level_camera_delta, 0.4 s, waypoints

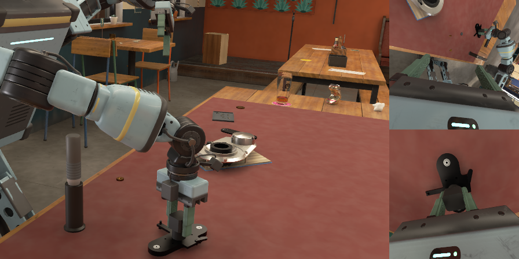R -3 491 892, 0 100 0, 71 0 -70, 37. L -89 162 1471, 4 80 -60, -11 -59 -80, 110. Base. Camera 532, 2 29 96, 100 -6 0

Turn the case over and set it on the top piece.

R500500500500500500488 L515514432444504503500
